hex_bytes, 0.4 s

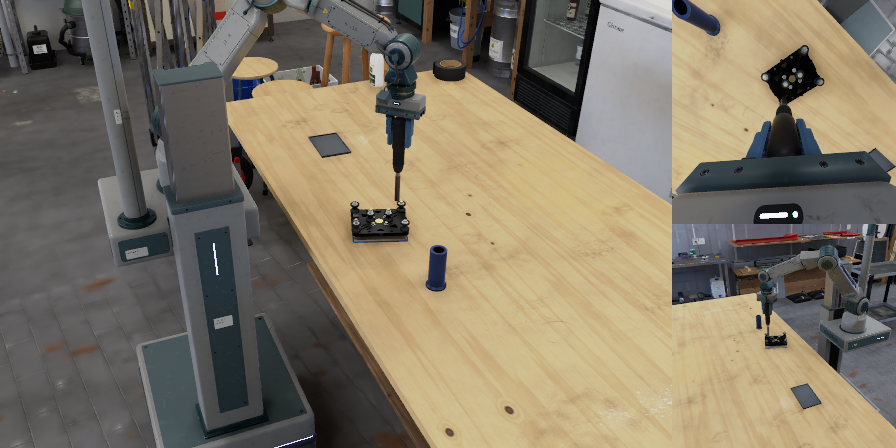R 145 764 1575, 0 100 0, -90 0 44, 35. Base. Camera 1006, -1 54 84, 100 1 0

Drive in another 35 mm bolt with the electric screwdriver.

986852826800800800C6B800800800
